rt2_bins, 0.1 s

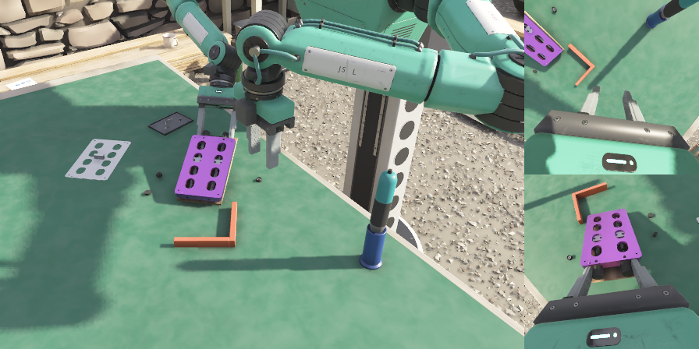R 440 -88 844, 48 49 -73, 72 -69 1, 73. L 561 300 1042, -1 -1 -100, 0 100 -1, 44. Base. Camera 975 886 1527, -46 -66 -59, -82 57 0

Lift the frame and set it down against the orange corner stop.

0 132 132 126 131 127 127 109 128 128 128 128 128 128 153 128 128 128
